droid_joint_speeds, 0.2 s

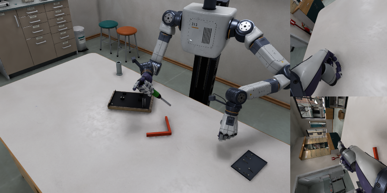R joints 18 10 -16 107 35 -34 119, 638 -56 279, 47 79 39, 79 -19 -58, 0, tips 54 100 78, 23 34 62, 5 30 66, -11 33 71, -28 43 75. L joints 47 55 -60 100 46 -70 60, 558 298 53, -16 -12 -98, -95 -25 19, 0, tips 18 -39 106, 20 -51 108, 7 -45 63, -10 -43 56, -22 -42 51. Torso joints 681. Base. Camera 1403 373 856, -69 -41 -59, -51 86 0

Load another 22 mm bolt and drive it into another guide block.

[0.02, -0.08, -0.15, -0.10, -0.33, 0.04, 0.44, 1.00, 0.000, 0.000, 0.000, 0.000, 0.000, 0.000, 0.000, 0.000, 0.000, 0.000, 0.000, 0.000, 0.000, 0.000, 0.000, -0.11, -0.01, 0.00, 0.22, -0.36, -0.03, 0.47, 1.00, 0.000, 0.000, 0.000, 0.000, 0.000, 0.000, 0.000, 0.000, 0.000, 0.000, 0.000, 0.000, 0.000, 0.000, 0.000, -0.003, 0.000, 0.000, 0.00]
